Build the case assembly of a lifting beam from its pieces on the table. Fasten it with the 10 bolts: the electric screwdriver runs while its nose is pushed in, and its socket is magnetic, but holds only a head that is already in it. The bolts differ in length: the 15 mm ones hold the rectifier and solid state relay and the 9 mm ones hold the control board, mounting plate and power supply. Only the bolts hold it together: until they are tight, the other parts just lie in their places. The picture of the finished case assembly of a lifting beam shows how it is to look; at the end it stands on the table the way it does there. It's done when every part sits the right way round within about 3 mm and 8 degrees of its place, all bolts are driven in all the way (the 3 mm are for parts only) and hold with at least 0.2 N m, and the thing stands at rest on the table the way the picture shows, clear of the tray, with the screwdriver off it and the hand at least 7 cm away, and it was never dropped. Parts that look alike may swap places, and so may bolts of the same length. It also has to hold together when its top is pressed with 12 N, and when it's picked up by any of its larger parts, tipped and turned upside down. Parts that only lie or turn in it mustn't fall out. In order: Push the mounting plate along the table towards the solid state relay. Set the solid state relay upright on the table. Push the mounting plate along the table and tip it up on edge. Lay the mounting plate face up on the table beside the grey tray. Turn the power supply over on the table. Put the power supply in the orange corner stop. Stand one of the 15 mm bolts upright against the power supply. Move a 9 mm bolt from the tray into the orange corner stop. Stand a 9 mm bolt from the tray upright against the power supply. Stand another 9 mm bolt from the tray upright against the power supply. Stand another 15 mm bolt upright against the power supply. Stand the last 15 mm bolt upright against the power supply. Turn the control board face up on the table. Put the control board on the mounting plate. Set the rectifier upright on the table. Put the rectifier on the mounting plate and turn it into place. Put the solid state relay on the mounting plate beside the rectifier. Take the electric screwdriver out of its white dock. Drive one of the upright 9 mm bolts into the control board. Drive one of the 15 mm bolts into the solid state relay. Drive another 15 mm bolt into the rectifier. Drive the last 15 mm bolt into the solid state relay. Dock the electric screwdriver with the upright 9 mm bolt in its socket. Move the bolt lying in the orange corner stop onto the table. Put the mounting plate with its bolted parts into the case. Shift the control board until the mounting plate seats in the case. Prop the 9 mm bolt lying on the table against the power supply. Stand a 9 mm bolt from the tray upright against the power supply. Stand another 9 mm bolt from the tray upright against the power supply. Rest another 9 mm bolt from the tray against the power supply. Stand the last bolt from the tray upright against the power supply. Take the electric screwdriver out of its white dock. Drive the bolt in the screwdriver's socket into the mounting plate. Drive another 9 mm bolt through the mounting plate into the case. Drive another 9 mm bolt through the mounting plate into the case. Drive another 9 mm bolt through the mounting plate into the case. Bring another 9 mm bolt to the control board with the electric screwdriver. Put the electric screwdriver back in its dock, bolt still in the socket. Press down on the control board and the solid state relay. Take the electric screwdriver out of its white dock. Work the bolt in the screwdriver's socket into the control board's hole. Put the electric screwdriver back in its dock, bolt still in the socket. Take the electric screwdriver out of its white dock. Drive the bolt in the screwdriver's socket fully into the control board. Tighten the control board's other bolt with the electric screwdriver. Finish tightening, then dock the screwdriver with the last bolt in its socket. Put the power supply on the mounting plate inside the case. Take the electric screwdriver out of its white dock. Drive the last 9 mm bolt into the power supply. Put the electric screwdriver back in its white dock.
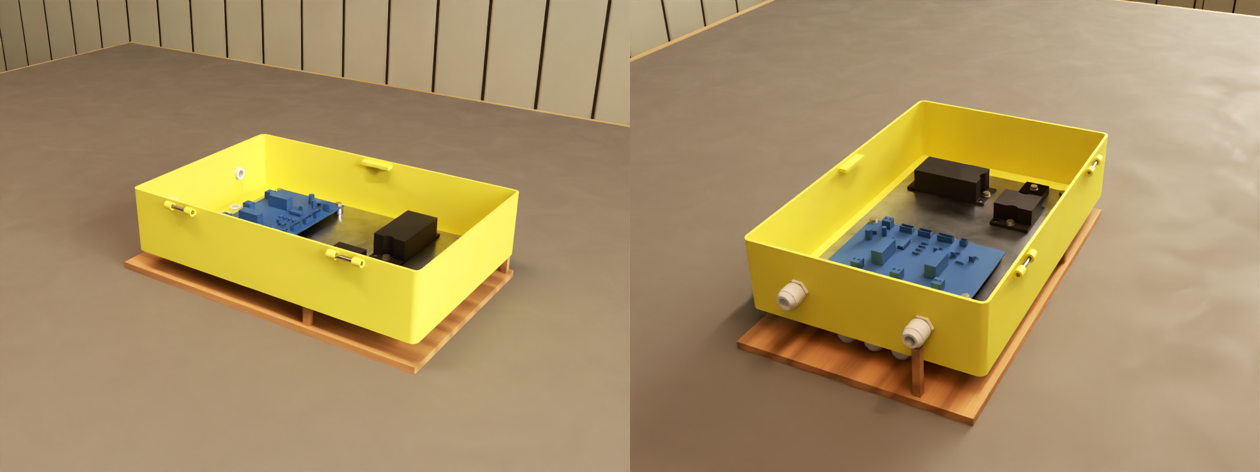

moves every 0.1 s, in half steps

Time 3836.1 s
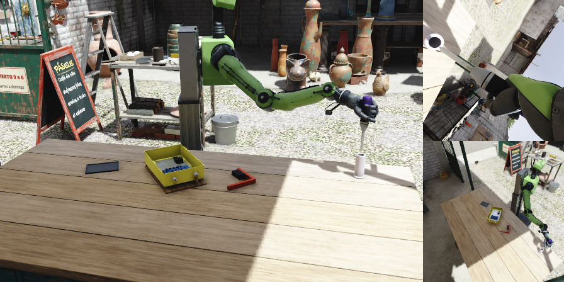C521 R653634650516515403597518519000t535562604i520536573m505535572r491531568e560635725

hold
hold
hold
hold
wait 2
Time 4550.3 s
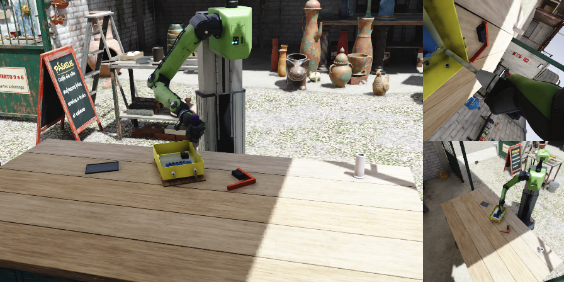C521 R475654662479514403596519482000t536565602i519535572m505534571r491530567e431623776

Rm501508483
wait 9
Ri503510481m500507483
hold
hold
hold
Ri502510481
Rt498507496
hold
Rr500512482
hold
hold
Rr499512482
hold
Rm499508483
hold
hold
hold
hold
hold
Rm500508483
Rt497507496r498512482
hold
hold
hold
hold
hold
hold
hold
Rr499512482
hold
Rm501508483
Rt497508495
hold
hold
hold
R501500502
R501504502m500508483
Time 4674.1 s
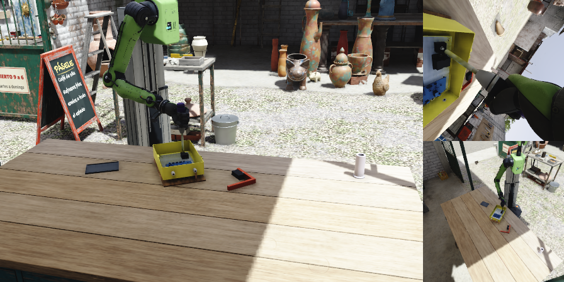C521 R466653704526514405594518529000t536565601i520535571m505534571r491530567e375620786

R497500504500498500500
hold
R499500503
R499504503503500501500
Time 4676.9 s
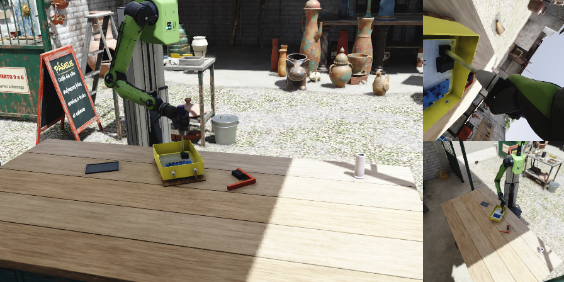C521 R465656704526514404594517528000t537566601i520535571m506534570r491530567e377621786

Rm499508486
R503508496
R501506497500500500500
Rm500508486
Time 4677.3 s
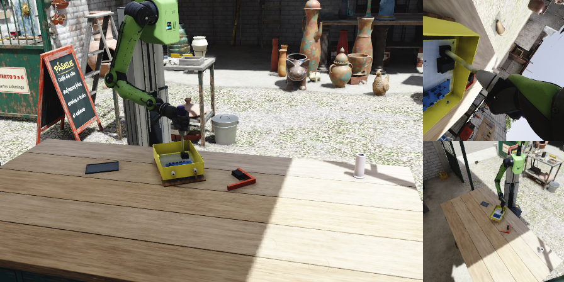C521 R465657704525515404594518528000t537566601i520535571m505534570r491530566e377621786

R501506497
R501508497
Rt497505498
R503510496
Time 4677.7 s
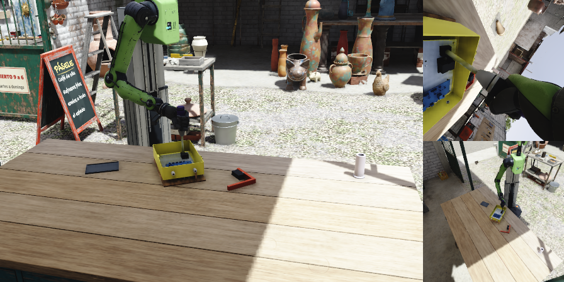C521 R465657704526514404594517528000t537565602i520535571m505534570r491530566e377621786

hold
Ri502510482
R503510496
hold
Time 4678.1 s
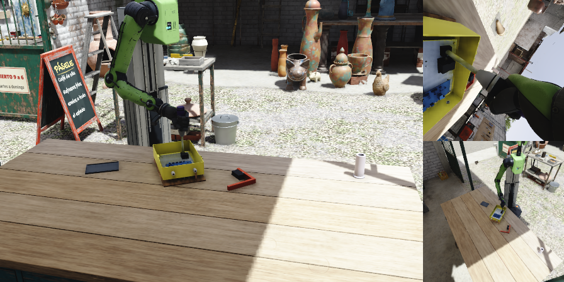C521 R465657703526514404594517528000t537565602i520535571m505534570r491530566e377621786

hold
hold
Rm501508486
hold
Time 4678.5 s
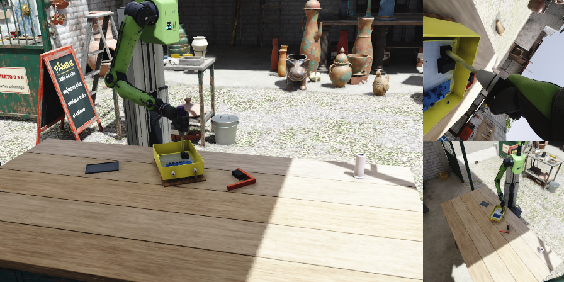C521 R465657703525515404594517528000t537565602i520535571m506534570r491530566e377621786

hold
hold
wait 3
R504506498
R503502501m500508486
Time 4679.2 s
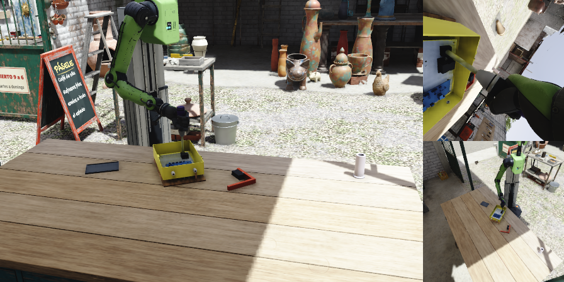C521 R465657703525515404594518528000t537565602i520535571m506534570r491530566e377621786

R501500502
R501498502t497505496
R502498504
hold
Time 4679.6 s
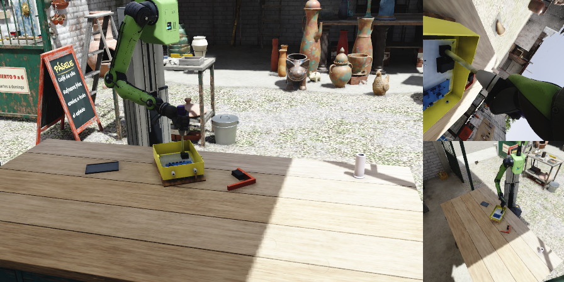C521 R466656704526514404594518528000t536566601i520535571m506534570r491530566e377621786

hold
hold
Rt497504498
R498500501502500499500
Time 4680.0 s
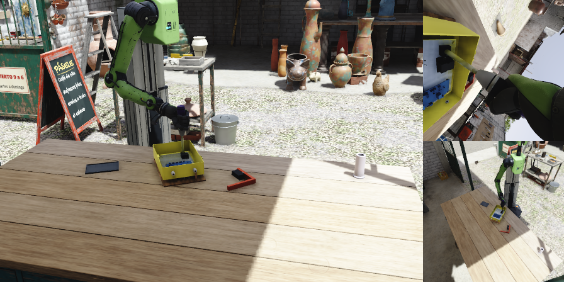C521 R466656704526514404594518528000t536566601i520535571m506534570r491530566e377621787

hold
Rt497504499
R501500502
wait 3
Rm500508487
R499498503
hold
R499494503
R500492504t498505497
R500490504
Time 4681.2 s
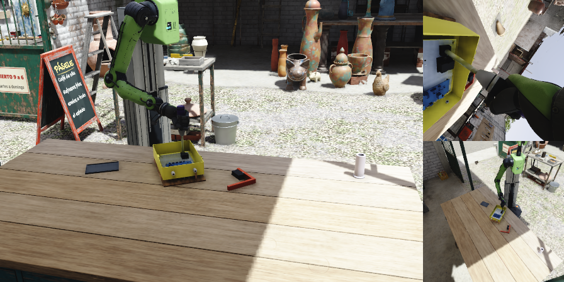C521 R466656704526514404594518528000t536565602i520535571m505534570r491530566e376621787

R500486504
R498482505502498499500r498512483
R495484504
R496486502
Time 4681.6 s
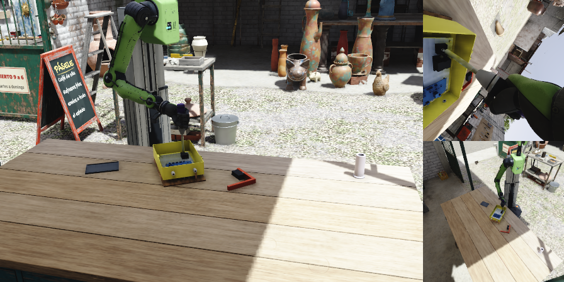C521 R466654704527514405594517529000t537565602i520535571m505534570r491530566e375620786

R498488501
R498492501
Rr499512484
hold
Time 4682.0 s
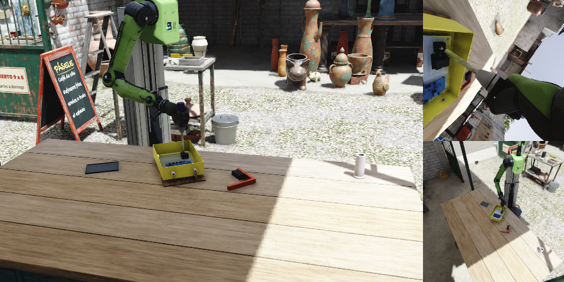C521 R466652704527514405594518529000t537565602i520535571m505534570r491530566e375620786

hold
Ri502509482
R499498503
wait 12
Rt497505496
R498494501
R499486503
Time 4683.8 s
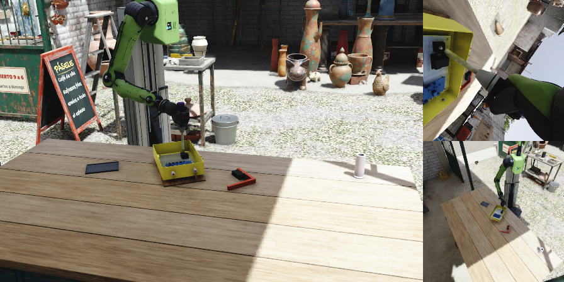C521 R466652704527514405594518529000t536566601i520535571m505534570r491530566e375620786

R499476503501498502500
R497466504t498504498
R499462494
R501472473502502499500
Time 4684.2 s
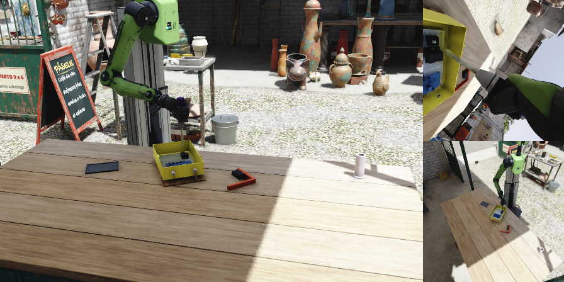C521 R466646703528514405594518530000t536566601i520535571m505534570r491530566e372618783

R502492462502504499500
R501518473503504501500t497503499
R498534492503504501500
R497534504
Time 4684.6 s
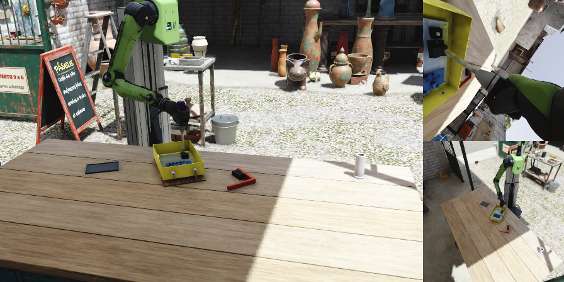C521 R466650698525514404595518527000t536565601i520535571m505534570r491530566e375619781

R498524505i503509481
R497518504
R496514502r499512485
hold
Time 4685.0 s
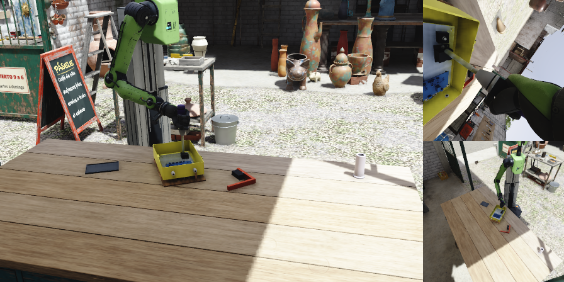C521 R466654698524514404595518527000t536565602i520535571m506534570r491530566e378620782

hold
Rt498504498
hold
Ri502510482
R499500503
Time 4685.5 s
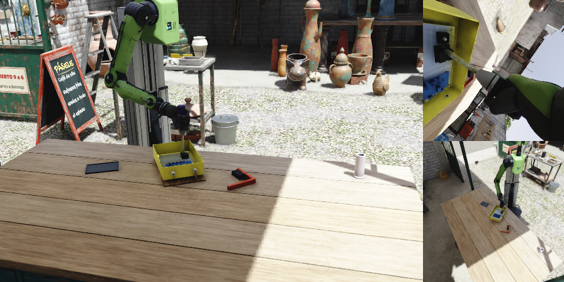C521 R466654698524514404595518527000t537565602i520535571m506534570r491530566e378620782

hold
R499498503
Rm499509487
hold
hold
hold
hold
hold
Rm500508487
Rt497505498
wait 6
Ri501510482m500508487
Rt497505497
hold
hold
hold
Ri502510482
Rm501508486
hold
hold
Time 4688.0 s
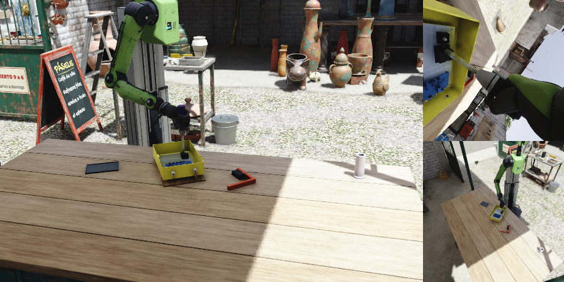C521 R466654698524514404595518527000t537565602i520535571m505534570r491530566e378620782

hold
hold
Rt498505497
hold
Rm500508486
hold
Ri502510482
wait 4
Rr498512484
hold
Ri503510482m499508487
hold
Rr499512484
hold
hold
hold
Rm500508486
R500500504
R501502506500500500500
R501500506i502510483
R500496504
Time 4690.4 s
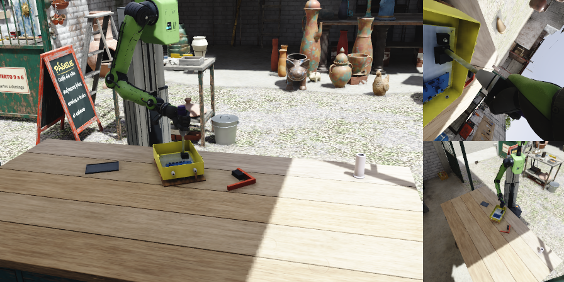C521 R467655699524513404595518527000t537565602i520535571m505534570r491530566e378621783

R499498503
R497502504
R497506504
R497506504
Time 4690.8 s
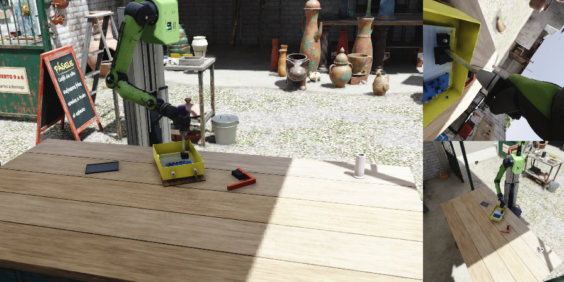C521 R467655699524513404595518527000t537565602i520535571m505534570r491530566e379621783

hold
Rm501508487
hold
Rt497505496
hold
Rt497505497
hold
hold
Rt497504498m500508486
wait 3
Ri501510483m499508487
R499498503t497504498
R499502503
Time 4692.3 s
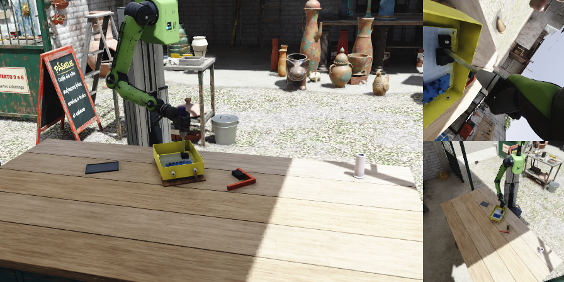C521 R467656699524513404595518526000t536566601i519535571m505534570r491530566e379621783

hold
R498502501
R497502499
R497502499t497504499i502510482
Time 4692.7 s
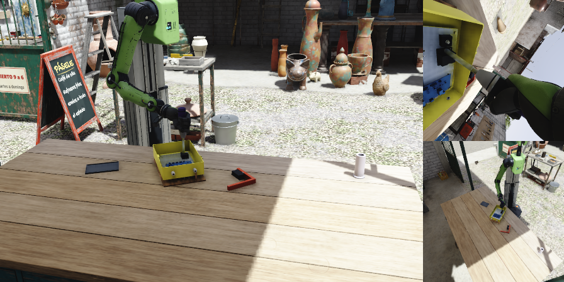C521 R467657698524513404595517526000t536566601i519535571m505534570r491530566e380621783

R499504498
R501506497m500508486
R501508497
R501510497500500500500
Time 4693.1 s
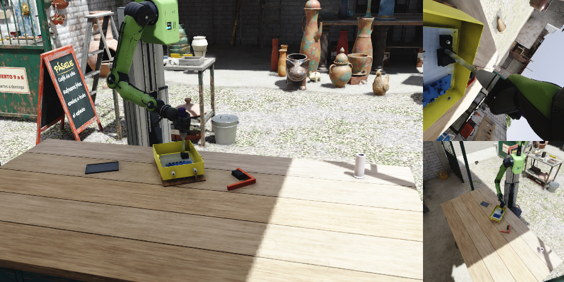C521 R467657698524514404595517526000t536565603i519535571m505534570r491530566e380621783

Rm501508487
Ri503510483
Rt498505497
R503506496
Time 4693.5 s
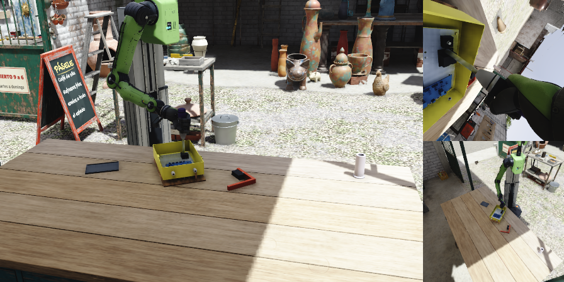C521 R466658698524514404595517526000t536565603i520535571m506534570r491530566e380621783

R501506497
R503508496
Rt498505497
R503508496r499512484
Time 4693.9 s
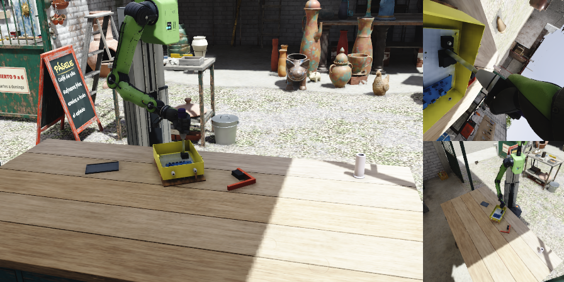C521 R466658698524514404595517526000t537565602i520536571m506535571r491530566e380622783

hold
hold
Rt497505497m500508486
hold
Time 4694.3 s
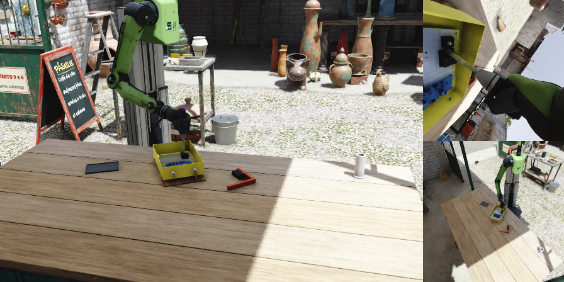C521 R466658698523514404595517526000t537565602i520536571m506535570r491530566e380622783

R503508496
Rt497505497
hold
hold
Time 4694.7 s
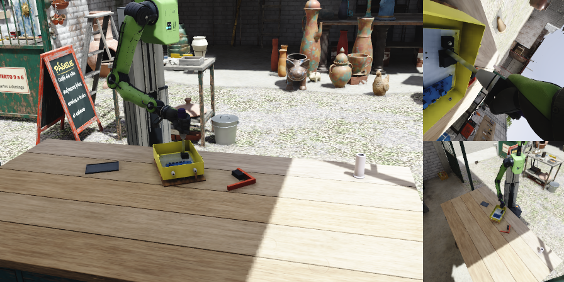C521 R466658698523514404595517526000t537565602i520536571m506534570r491530566e380622783

hold
hold
Ri502509482m499508486
hold
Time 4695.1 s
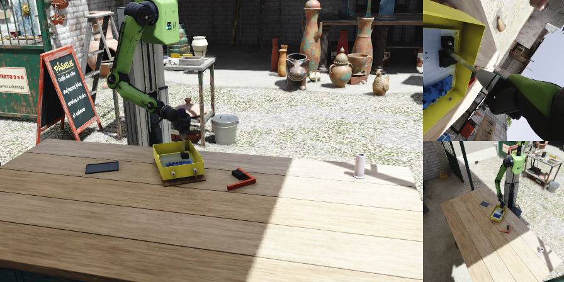C521 R466658698523514404595517526000t537565602i520536571m505534570r491530566e380622783

R503506496
R502502499
R503498501
R501496502
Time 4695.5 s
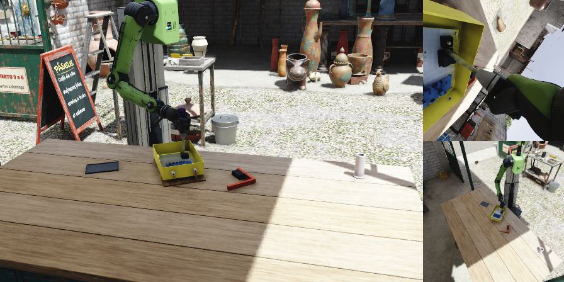C521 R466658698524514404595517526000t537565602i520536571m505534570r491530566e380621783

R501498502m500508487
R501498502
Rt498504497
hold
hold
hold
Rm500508487
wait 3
Ri501510482
Rt497504499
hold
R499498503
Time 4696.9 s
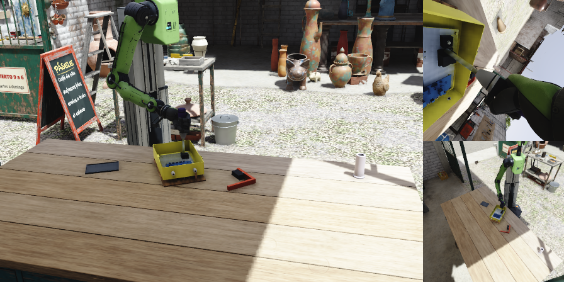C521 R467657698524513404595517526000t536565602i519536571m506535570r491530566e380621784

Rt497504498m501508487
R499496503
R500492504
R500490504i502509482
R498488505
R497486504503500501500
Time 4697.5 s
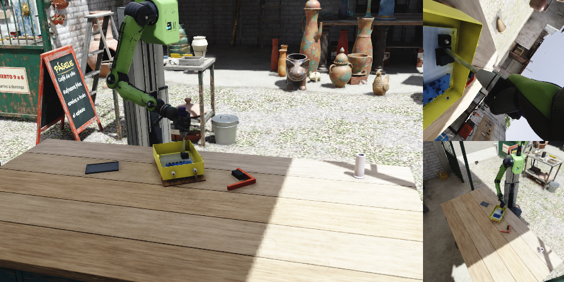C521 R467656699524513404595518526000t536565602i519536571m506534570r491530566e379621784

R496486502t498504497m500508487
R498484501
R497488504502498499500
R499490503
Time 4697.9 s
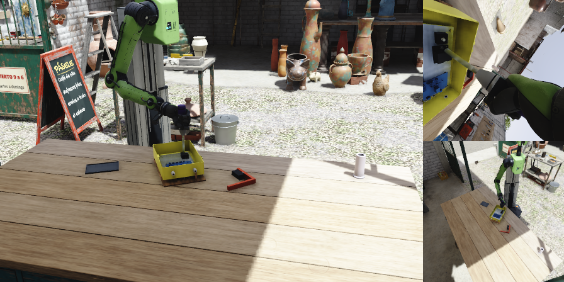C521 R467654699525513404595517527000t536565601i520536571m506534570r491530566e378621783

hold
hold
R499498503501500502500m499508487
hold
Ri502509482
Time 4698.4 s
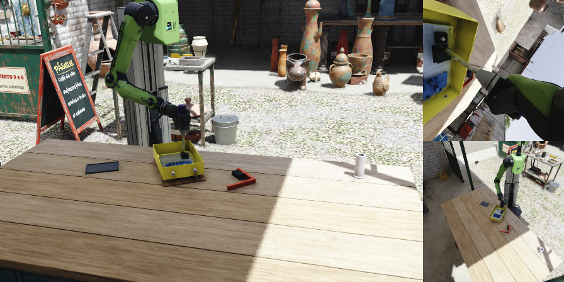C521 R467654699525513404595518527000t536565601i520536571m505534570r491530566e378621783

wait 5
Rm500508487
Rt498504499
hold
hold
hold
hold
Rt498505497
hold
Ri503509482
R496496502
R496488502m501508487
R499478503t497505497
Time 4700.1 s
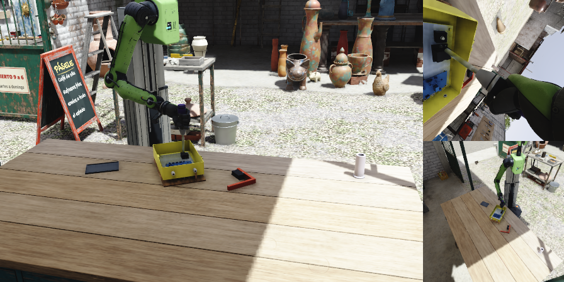C521 R467652699525513404595518527000t537565602i520536571m506534570r491530566e378620782

R499462503502498499500
R499454498
R501458475501502502500t498505497
R505476454501506502500i502510482m500508487
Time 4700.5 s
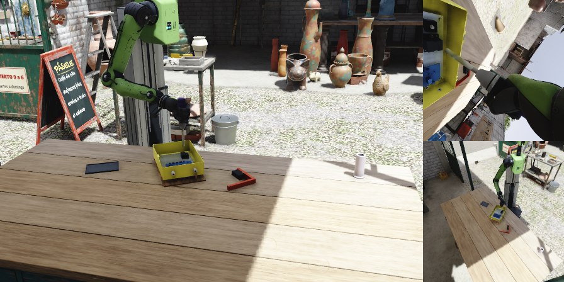C521 R467644695524513404595518526000t537565602i520536571m506534570r491530566e375618779

R505506454502508499500
R502534472t497505497
R500538491m499508487
R498530501501502502500
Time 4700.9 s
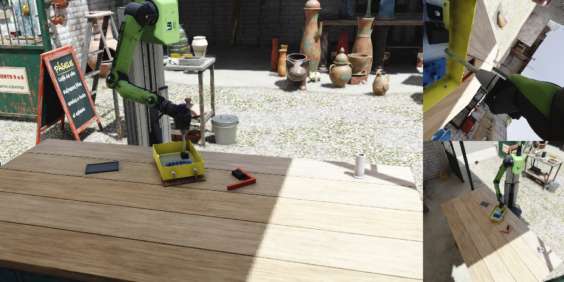C521 R468650689521513403596517523000t537565602i520536571m505534570r491530566e381620776

R498522505
R498518505i501510482r498512485
R500508504
hold
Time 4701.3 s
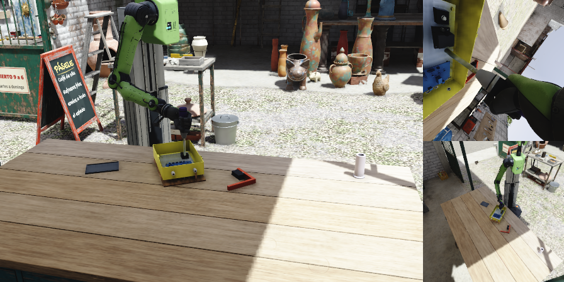C521 R468654689520513403596518523000t537565602i519536571m505534570r491530566e383621777

R497498504t497505497
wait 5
Ri502509482
hold
Rm500508487
Rr499512484
hold
hold
hold
Rm501508487
hold
Rt498504498i503509483
hold
hold
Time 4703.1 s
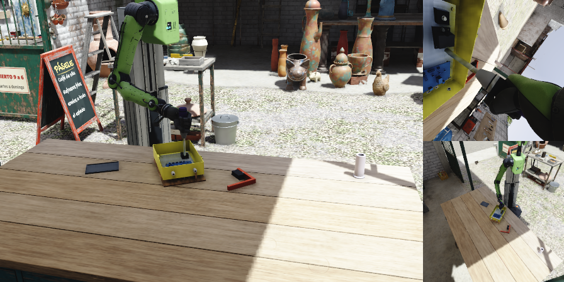C521 R468654689520513403596518523000t537565602i520536571m505534570r491530566e383621777

Rm500508487
hold
hold
hold
Ri502509483m499508487
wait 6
Ri501509482
hold
hold
hold
hold
Rm500508487
hold
hold
Rr499512484
hold
hold
hold
hold
R501500506i502509483
R502502510502498499500
R502502510499498498500
R501498506
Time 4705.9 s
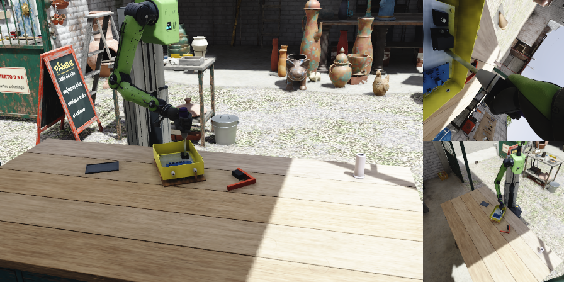C521 R468655690521513403596517523000t536565602i520536571m505534570r491530566e384621778

R499498503m501508487
R499502503
R497506504503500501500
R497506504
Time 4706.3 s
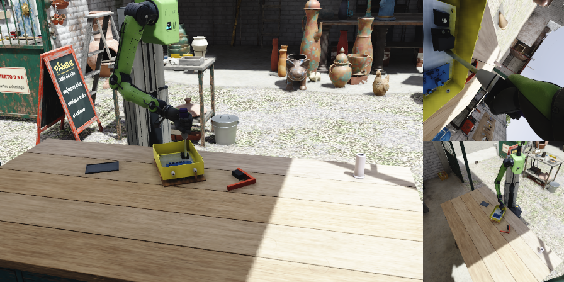C521 R469655690521512403596517523000t536565602i520536571m506534570r491530566e384621779

Rm500508487
hold
hold
hold
hold
hold
Rm499508487
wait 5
Ri502509482
hold
hold
Rm500508487
hold
R499502503
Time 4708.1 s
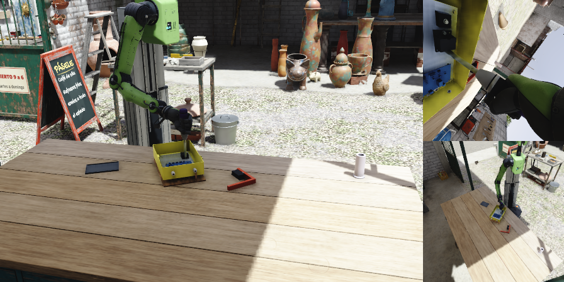C521 R468656690521512403596517523000t536565602i520536571m505534570r491530566e384621779

R499504503
R499504503
R500502500502500499500
R500502500r498512484
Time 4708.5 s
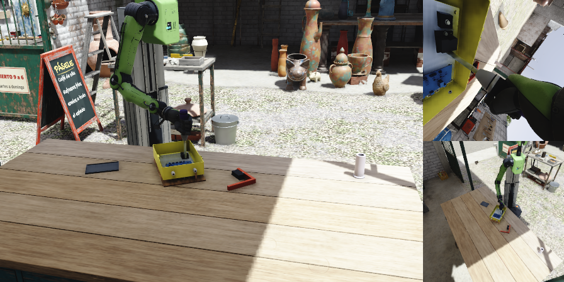C521 R468657690521512403596517523000t536565602i520536571m505535570r491531566e385622779

R500504500t497504498
R501506497
R503504496
R501506497
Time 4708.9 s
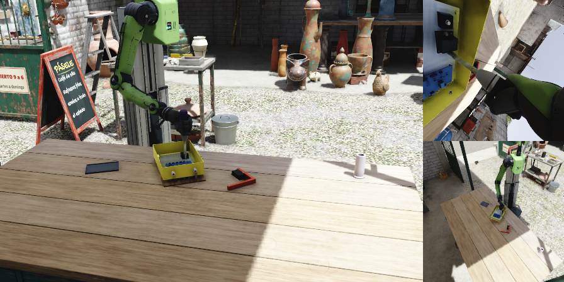C521 R468657690520513403596517522000t536565602i520536571m505535570r491530566e385622779

R502508495500500500500
hold
hold
R501506497r499512484
